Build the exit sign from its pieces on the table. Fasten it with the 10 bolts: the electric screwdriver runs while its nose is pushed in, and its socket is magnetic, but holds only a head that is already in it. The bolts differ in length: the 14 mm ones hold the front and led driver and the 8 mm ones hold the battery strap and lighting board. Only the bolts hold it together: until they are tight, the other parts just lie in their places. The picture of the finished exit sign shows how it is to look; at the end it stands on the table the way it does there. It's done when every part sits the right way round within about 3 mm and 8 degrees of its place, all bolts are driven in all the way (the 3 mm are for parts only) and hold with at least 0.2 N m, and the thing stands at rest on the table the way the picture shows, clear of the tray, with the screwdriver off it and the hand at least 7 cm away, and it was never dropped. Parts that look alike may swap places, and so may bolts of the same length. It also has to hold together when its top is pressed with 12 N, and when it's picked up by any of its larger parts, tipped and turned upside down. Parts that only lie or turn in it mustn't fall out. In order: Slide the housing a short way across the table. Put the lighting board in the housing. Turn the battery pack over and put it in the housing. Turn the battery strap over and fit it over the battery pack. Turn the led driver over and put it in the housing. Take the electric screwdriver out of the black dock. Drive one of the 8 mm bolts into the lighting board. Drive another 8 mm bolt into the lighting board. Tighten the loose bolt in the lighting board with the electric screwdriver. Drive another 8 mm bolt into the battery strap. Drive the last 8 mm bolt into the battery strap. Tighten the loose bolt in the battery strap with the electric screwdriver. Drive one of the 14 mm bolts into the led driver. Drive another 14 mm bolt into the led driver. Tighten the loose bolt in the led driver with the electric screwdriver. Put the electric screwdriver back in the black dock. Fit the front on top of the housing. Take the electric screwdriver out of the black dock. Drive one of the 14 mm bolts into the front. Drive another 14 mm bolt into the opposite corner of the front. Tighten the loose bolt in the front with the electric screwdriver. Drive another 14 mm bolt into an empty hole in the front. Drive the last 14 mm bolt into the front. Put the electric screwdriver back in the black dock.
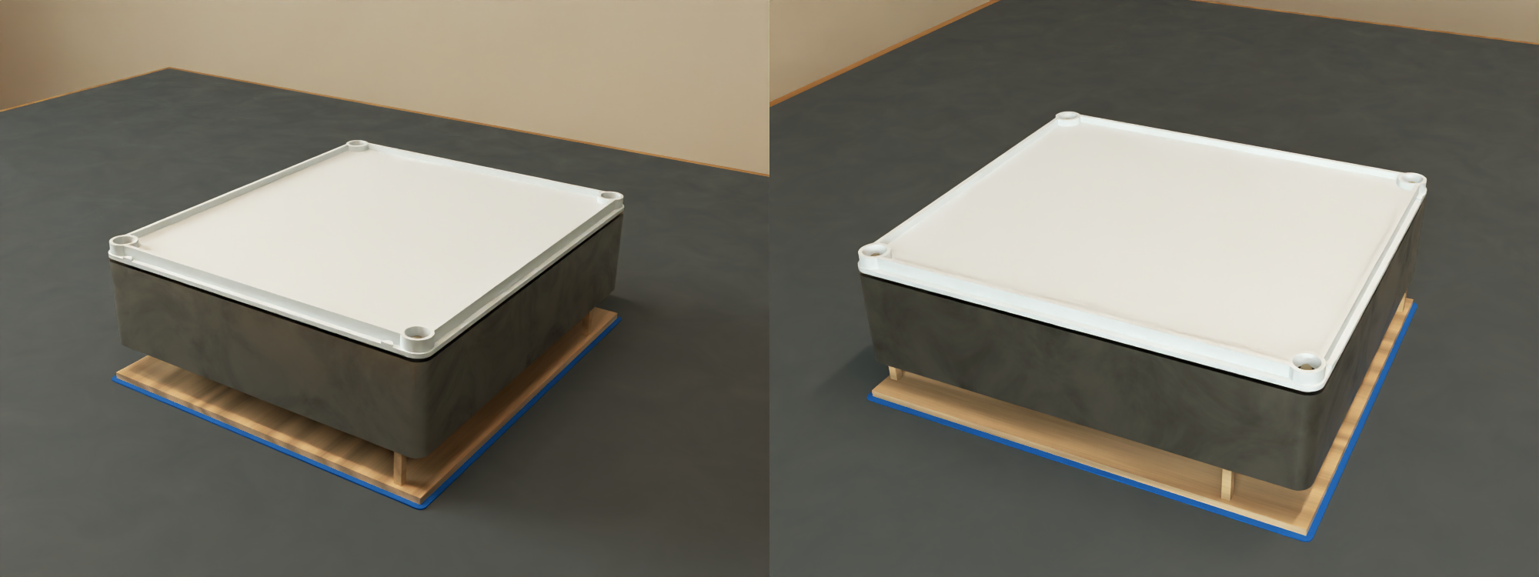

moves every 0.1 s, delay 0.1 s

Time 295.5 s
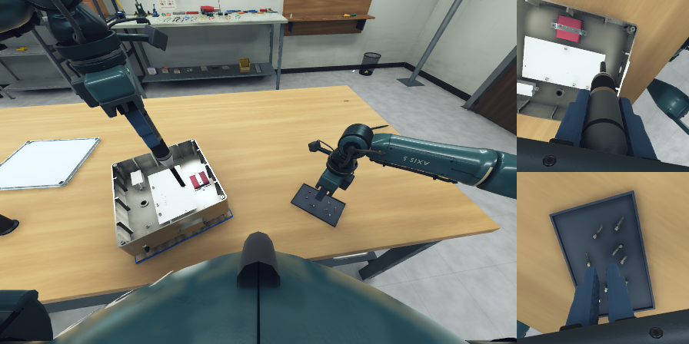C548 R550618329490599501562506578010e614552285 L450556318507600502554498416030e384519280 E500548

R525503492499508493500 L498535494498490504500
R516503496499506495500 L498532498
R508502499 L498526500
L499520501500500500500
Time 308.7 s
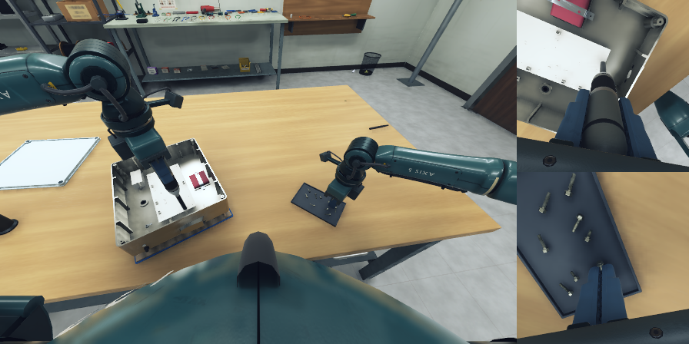C548 R559625328499600500571501571002e617552282 L449577316500600503564502423030e382525280 E500548

hold
L501500500
hold
hold
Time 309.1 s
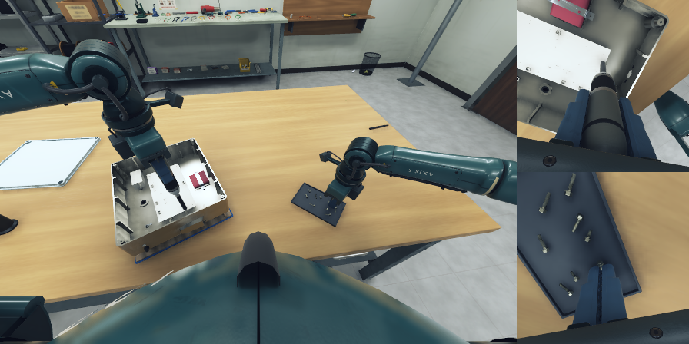C548 R559625328499600500571501571002e617552282 L449577316500600502564501423030e382525280 E500548

hold
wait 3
L500501500
L499502500
L499503501
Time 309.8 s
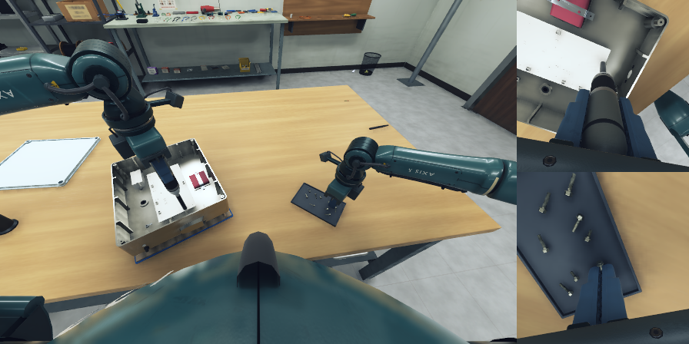C548 R559625328499600500571501571002e617552282 L449577317501600502564501423030e382525280 E500548

L499504501
L499504500
hold
hold
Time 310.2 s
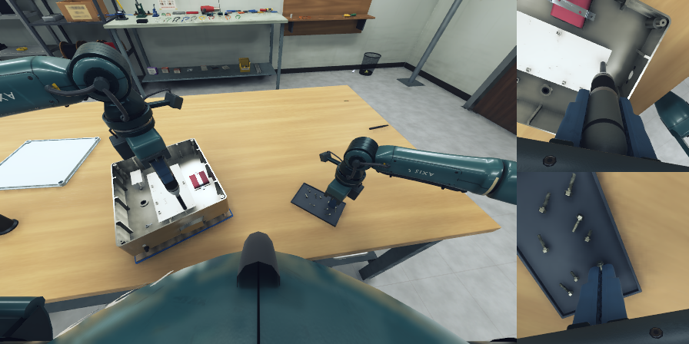C548 R559625328499600500571501571002e617552283 L448578317501600502564501423030e382525280 E500548

L500502500
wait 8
L500501500
L500499500
hold
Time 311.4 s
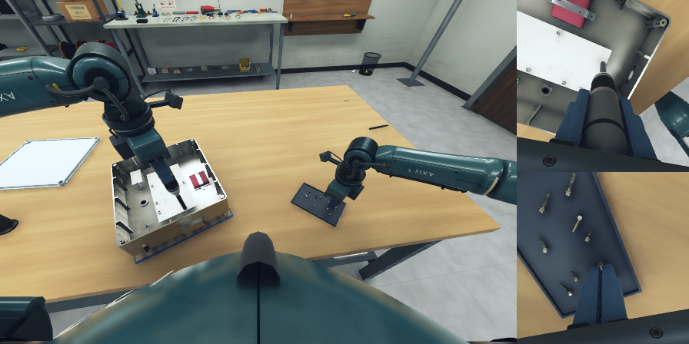C548 R559625328499600500571501571002e617552283 L448578317501600502564500423030e382526280 E500548

L500499500
hold
hold
hold
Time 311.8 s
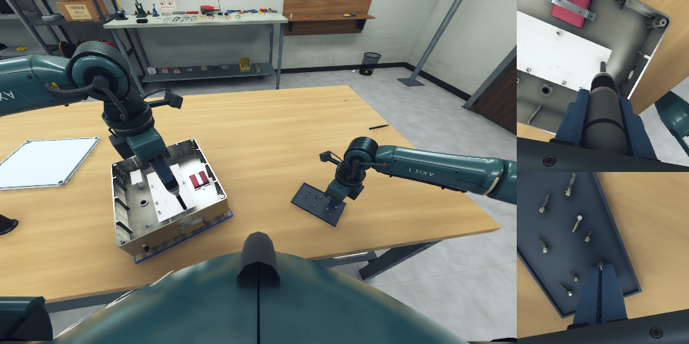C548 R559625328499600500571501571002e617552282 L448578317501600501564500423030e382525280 E500548

hold
hold
hold
L500499499499500500500
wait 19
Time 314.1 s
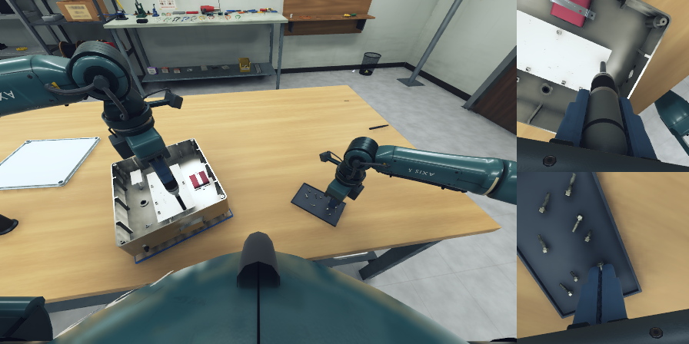C548 R559625328499600500571501571002e617552282 L448578317501600501564500423030e382525280 E500548

hold
hold
hold
hold
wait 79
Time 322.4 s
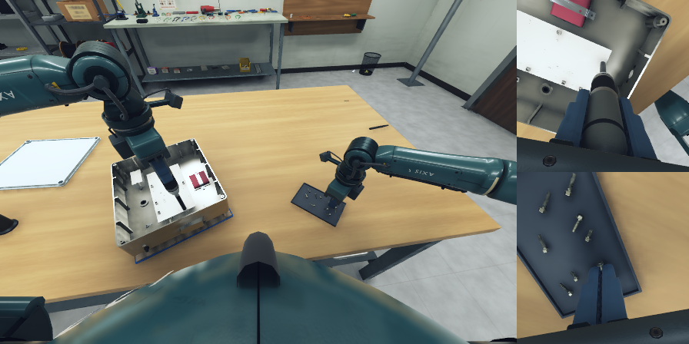C548 R559625328499600500571501571002e617552282 L448578317501600501564500423030e382525280 E500548

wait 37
L500499500
L500499501
L499498501
L499498502
L499497501
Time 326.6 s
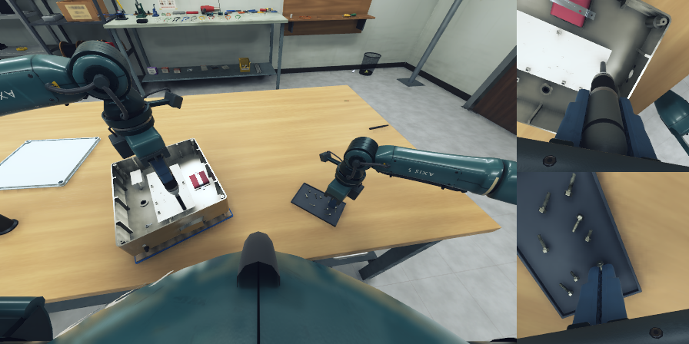C548 R559625328499600500571501571002e617552282 L448578317501600500564500423030e382525280 E500548

L499496501
L499495500
L500496500
L500497500
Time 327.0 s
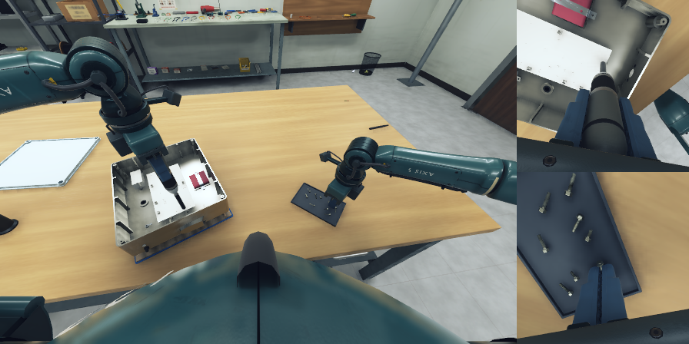C548 R559625328499600500571501571002e617552282 L447577317501600500564499423030e382525279 E500548

hold
hold
hold
hold
hold
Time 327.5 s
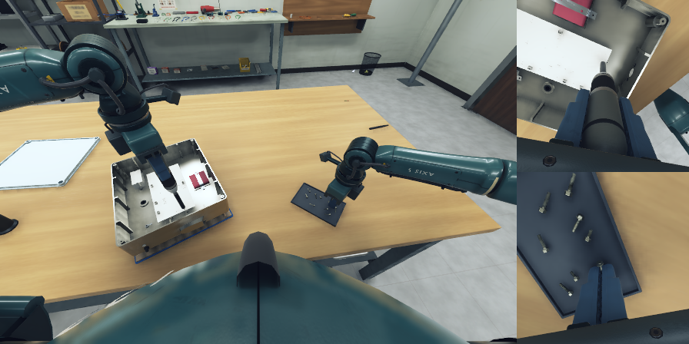C548 R559625328499600500571501571002e617552282 L447576317501600500564500423030e382525279 E500548

hold
hold
hold
hold
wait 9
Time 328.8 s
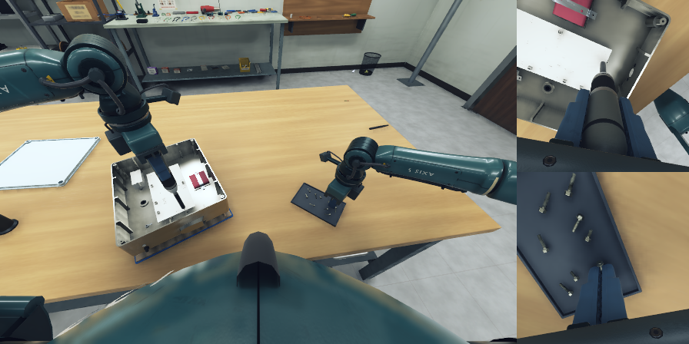C548 R559625328499600500571501571002e617552282 L447576317501600500564500423030e382525279 E500548

hold
hold
hold
hold
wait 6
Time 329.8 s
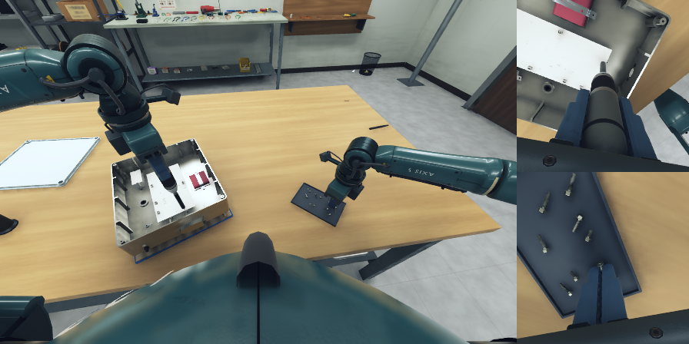C548 R559625328499600500571501571002e617552282 L447576317501600500564500423030e382525279 E500548

hold
hold
hold
hold
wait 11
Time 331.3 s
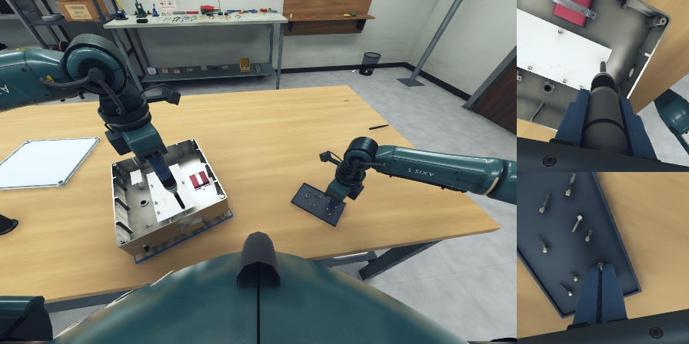C548 R559625328499600500571501571002e617552282 L447576317501600500564500423030e382525279 E500548

hold
hold
hold
hold
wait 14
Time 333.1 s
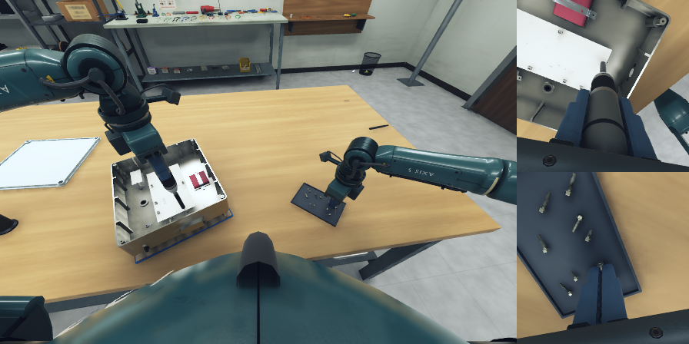C548 R559625328499600500571501571002e617552282 L447576317501600500564500423030e382525279 E500548

hold
hold
hold
hold
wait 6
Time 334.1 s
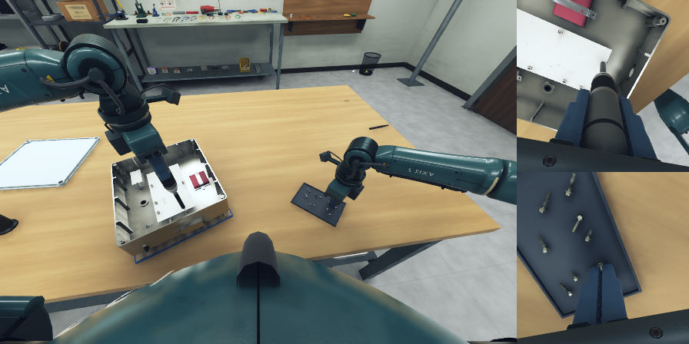C548 R559625328499600500571501571002e617552282 L447576317501600500564500423030e382525279 E500548

hold
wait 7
L501499500
L502500499
L503500498
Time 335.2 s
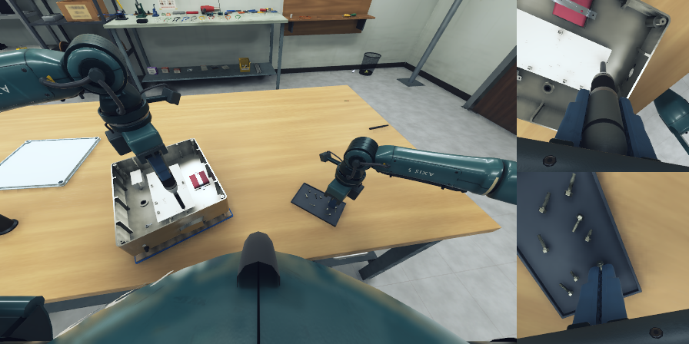C548 R559625328499600500571501571002e617552282 L447576317501600500564500423030e382525279 E500548

L503500498
L503499498
L503499499
hold
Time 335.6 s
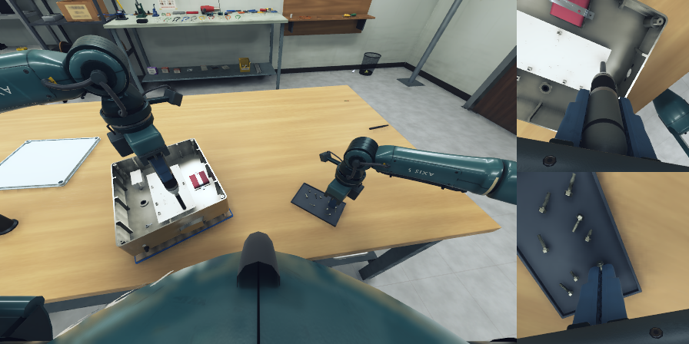C548 R559625328499600500571501571002e617552282 L449576316501600501564500423030e382525280 E500548

hold
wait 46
L500500500
L500501500
L501502500
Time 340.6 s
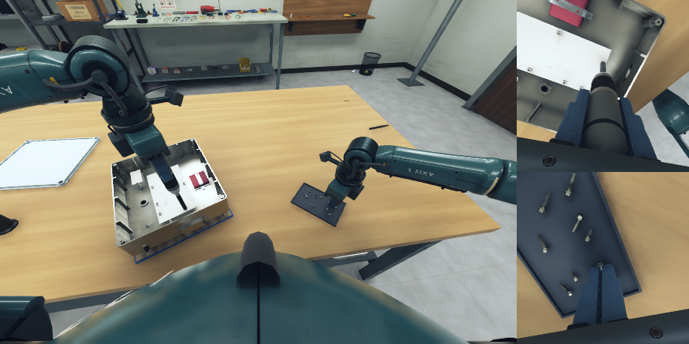C548 R559625328499600500571501571002e617552282 L449576316501600500564500423030e382525280 E500548

L501502500
hold
hold
hold
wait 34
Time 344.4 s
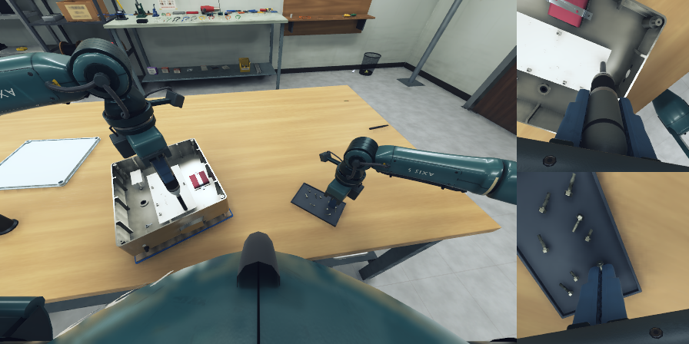C548 R559625328499600500571501571002e617552283 L449577316501600500564500423030e383525280 E500548

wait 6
L500501500
L500502499
L500503499
L500504500
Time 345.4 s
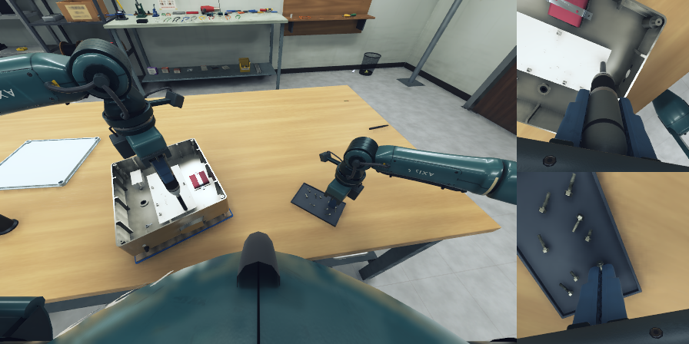C548 R559625328499600500571501571002e617552283 L449577316501600501564500423030e382525280 E500548

L500504500
hold
hold
hold
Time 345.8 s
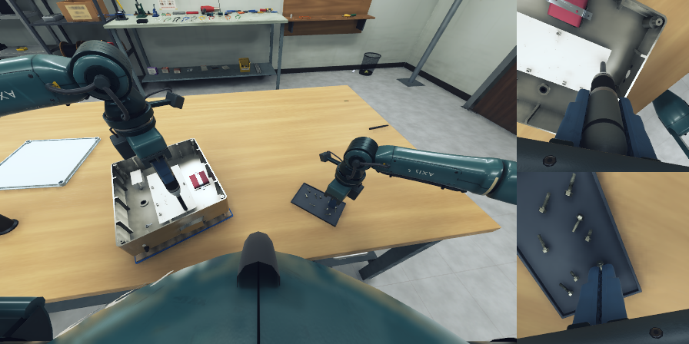C548 R559625328499600500571501571002e617552283 L449577316501600501564500423030e382525280 E500548

hold
hold
hold
hold
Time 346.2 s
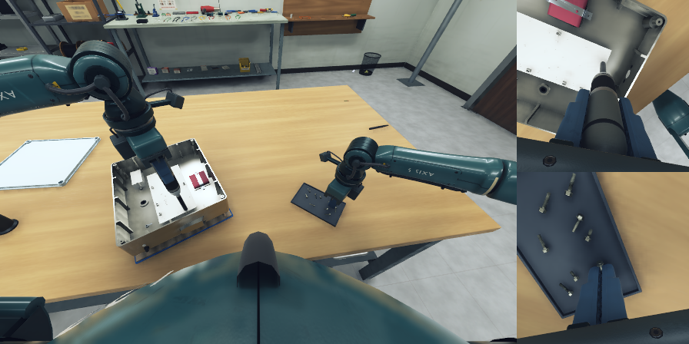C548 R559625328499600500571501571002e617552283 L449577316501600501564500423030e382525280 E500548

hold
hold
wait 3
L500501500
L501500500
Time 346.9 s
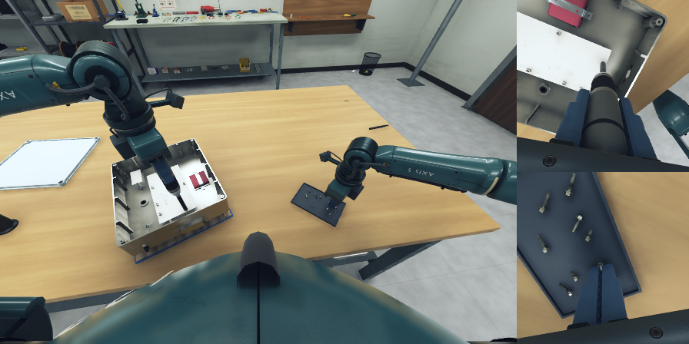C548 R559625328499600500571501571002e617552283 L449577316501600501564500423030e382525280 E500548

hold
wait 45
L500502500
L500503500
L500505500
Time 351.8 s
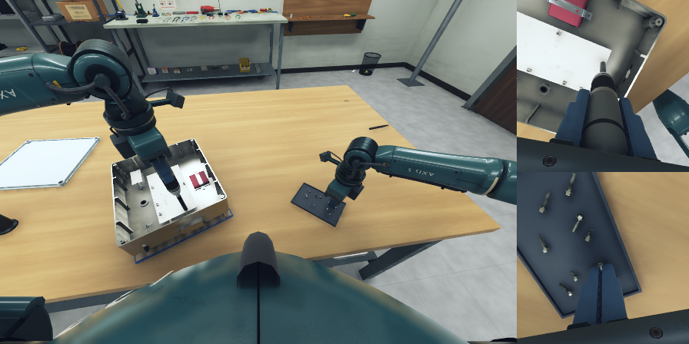C548 R559625328499600500571501571002e617552283 L449577316501600501564500423030e383525281 E500548

hold
hold
hold
hold
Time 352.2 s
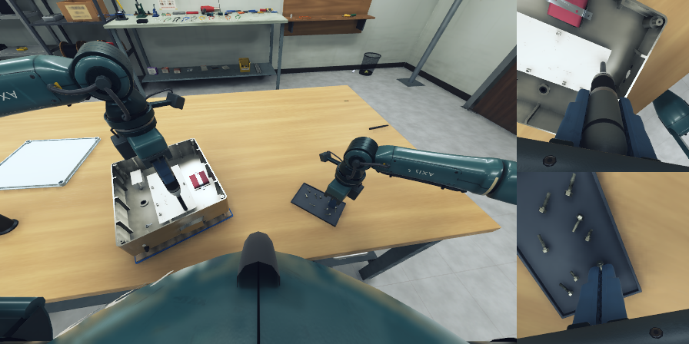C548 R559625328499600500571501571002e617552283 L449578316501600501564500423030e382526281 E500548

hold
hold
hold
hold
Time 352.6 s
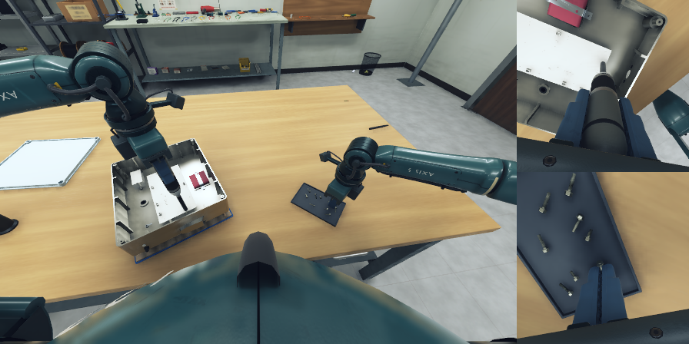C548 R559625328499600500571501571002e617552283 L449578316501600501564500423030e382526280 E500548

hold
hold
hold
L500502500
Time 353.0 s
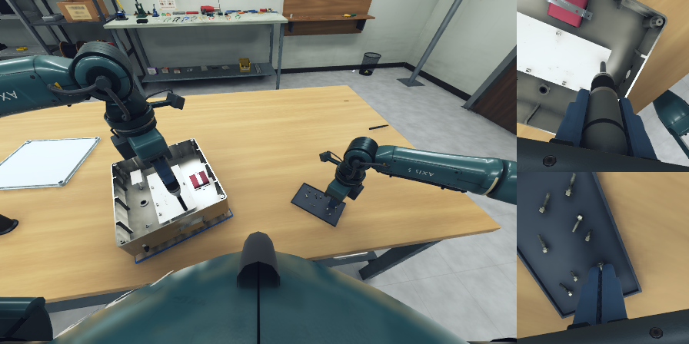C548 R559625328499600500571501571002e617552283 L449578316501600501564500423030e382526280 E500548

L500501500
L500500500
L500500500
hold
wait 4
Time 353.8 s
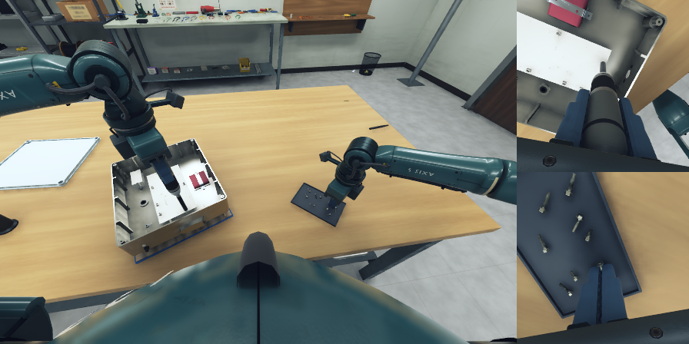C548 R559625328499600500571501571002e617552283 L449577316501600501564500423030e382525280 E500548

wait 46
R500499500 L500500500
R499496500 L500498501
R493493502500498502500 L500492501
R486490503501495504500 L499484501
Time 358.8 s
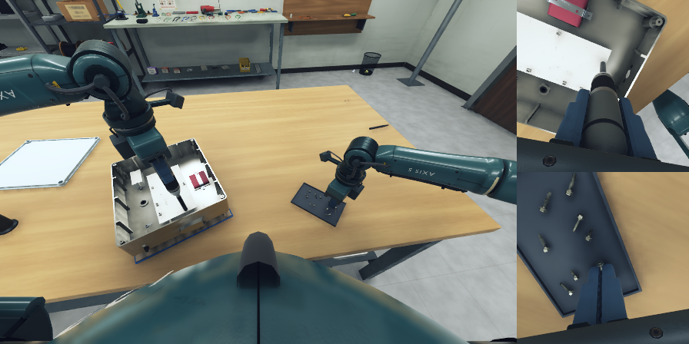C548 R559625327499600500571501571002e617552282 L449577316501600500564500423030e382525280 E500548

R476488506501491506500 L500476500
R467487509501488508500 L501471501501500499500e501487498
R458488512502486511500 L502466504500500497500
R452491514503484513500 L504463509500500494500
